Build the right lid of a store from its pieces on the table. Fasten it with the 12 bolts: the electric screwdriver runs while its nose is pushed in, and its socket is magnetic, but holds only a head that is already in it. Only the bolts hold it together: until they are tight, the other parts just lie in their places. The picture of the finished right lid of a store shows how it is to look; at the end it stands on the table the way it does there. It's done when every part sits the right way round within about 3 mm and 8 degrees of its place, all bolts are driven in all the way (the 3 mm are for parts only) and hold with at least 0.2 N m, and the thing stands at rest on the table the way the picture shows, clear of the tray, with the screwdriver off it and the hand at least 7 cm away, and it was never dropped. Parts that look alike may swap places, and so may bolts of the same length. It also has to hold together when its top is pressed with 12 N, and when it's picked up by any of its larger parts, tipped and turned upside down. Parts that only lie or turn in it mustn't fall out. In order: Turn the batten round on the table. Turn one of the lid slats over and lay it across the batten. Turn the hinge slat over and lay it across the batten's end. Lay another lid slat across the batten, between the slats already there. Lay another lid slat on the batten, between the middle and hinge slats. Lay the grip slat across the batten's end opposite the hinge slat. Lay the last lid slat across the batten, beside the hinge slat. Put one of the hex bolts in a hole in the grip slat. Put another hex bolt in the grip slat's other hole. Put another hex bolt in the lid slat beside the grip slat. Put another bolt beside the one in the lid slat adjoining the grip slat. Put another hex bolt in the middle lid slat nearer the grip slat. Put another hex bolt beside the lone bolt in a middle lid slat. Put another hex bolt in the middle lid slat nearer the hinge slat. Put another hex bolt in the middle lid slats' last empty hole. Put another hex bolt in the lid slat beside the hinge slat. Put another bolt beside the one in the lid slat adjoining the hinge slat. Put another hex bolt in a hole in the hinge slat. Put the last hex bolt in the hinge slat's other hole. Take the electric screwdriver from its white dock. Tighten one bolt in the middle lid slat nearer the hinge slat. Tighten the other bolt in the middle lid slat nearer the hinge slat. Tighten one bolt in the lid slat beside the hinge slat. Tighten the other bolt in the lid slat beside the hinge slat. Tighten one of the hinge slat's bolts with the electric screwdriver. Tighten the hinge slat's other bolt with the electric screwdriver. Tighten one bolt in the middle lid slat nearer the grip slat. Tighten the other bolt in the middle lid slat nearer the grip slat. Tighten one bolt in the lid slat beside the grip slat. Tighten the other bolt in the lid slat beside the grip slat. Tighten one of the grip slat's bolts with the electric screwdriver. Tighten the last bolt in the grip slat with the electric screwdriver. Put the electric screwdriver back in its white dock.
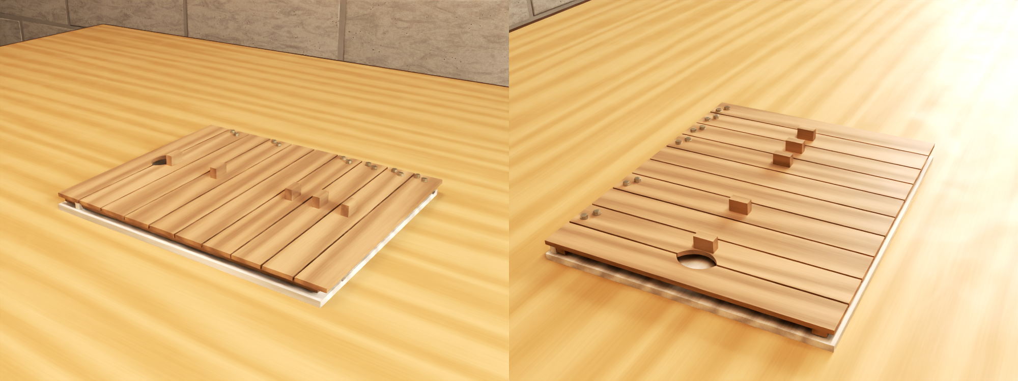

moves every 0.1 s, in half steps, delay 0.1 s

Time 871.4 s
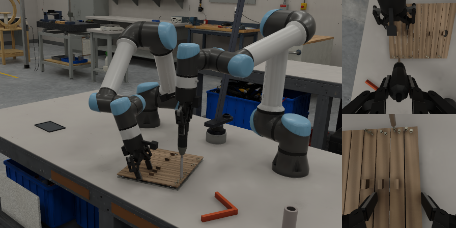C517 R482668605534594493462506408085 L517618594499600499538501592035

L498504501
L498504499
L498502499
L499502498
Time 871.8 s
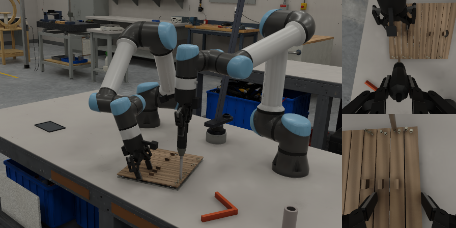C517 R482668605534594493462506408085 L517619594499600499538501592035

hold
L501500496
L504500499
L503500503
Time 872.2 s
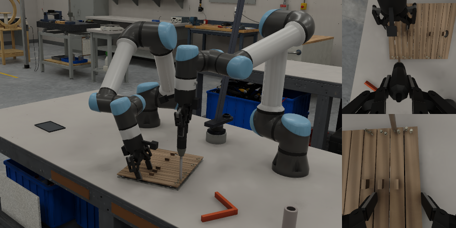C517 R482668605534594493462506408085 L517619594499600500538500592035

L500500506
L497500503
L494500500
L495500497
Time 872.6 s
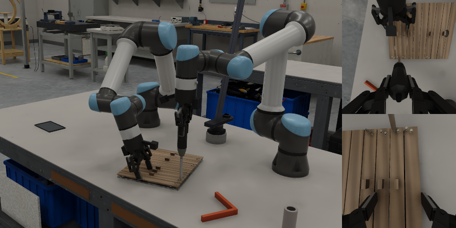C517 R482668605534594493462506408085 L517619594499600499538501592035

L499502496
hold
L502504501
hold
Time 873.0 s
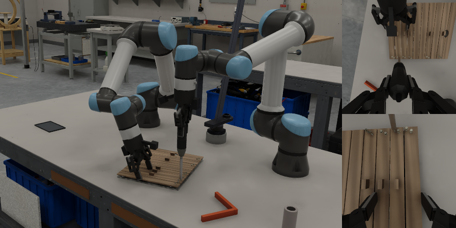C517 R482668605534594493462506408085 L517619594500600500538500592035

L499502502
hold
hold
L501506498
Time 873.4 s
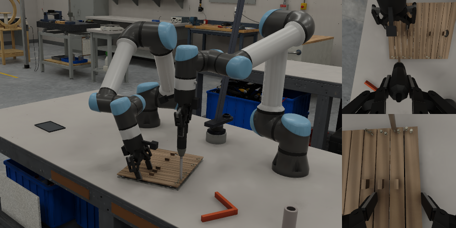C517 R482668605534594493462506408085 L517619594500600499538501592035

L501508498
L500508500
L500508500
L500508500
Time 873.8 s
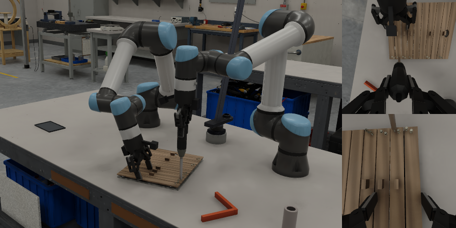C517 R482668605534594493462506408085 L517620594499600500538501592035

L500508500
hold
hold
hold
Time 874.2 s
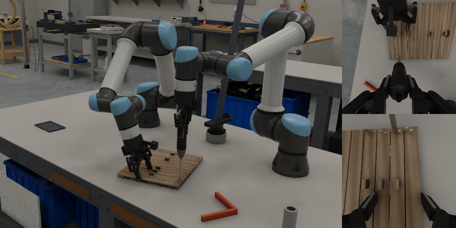C517 R482668605534594493462506408085 L517620594499600500538501592035

L502508501
hold
hold
L500508500
